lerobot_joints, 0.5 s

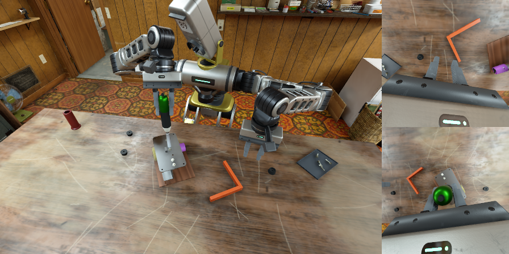R joints 114 15 -71 79 -89 102 -133, 484 -15 292, 40 14 -91, 34 -94 0, 31. L joints 112 51 -90 89 -76 107 40, 460 279 171, 0 0 -100, 0 -100 0, 30. Torso joints 219. Base. Camera 871 215 635, -69 -25 -68, -34 94 -1
{"right_j1.pos": 114.5, "right_j2.pos": 15.0, "right_j3.pos": -70.7, "right_j4.pos": 79.3, "right_j5.pos": -89.0, "right_j6.pos": 101.9, "right_j7.pos": -133.3, "right_grip.pos": 28, "left_j1.pos": 112.4, "left_j2.pos": 51.1, "left_j3.pos": -90.1, "left_j4.pos": 89.1, "left_j5.pos": -75.9, "left_j6.pos": 107.2, "left_j7.pos": 39.9, "left_grip.pos": 28, "t1.pos": 219.1, "forward.pos": 0.0, "left.pos": 0.0, "turn_left.pos": 0.0}

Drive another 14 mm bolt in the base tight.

{"right_j1.pos": 113.2, "right_j2.pos": 16.5, "right_j3.pos": -71.0, "right_j4.pos": 82.4, "right_j5.pos": -89.5, "right_j6.pos": 101.0, "right_j7.pos": -132.0, "right_grip.pos": 0, "left_j1.pos": 112.3, "left_j2.pos": 51.2, "left_j3.pos": -90.1, "left_j4.pos": 89.2, "left_j5.pos": -75.9, "left_j6.pos": 107.2, "left_j7.pos": 39.9, "left_grip.pos": 28, "t1.pos": 219.3, "forward.pos": -0.2, "left.pos": 0.0, "turn_left.pos": 0.0}
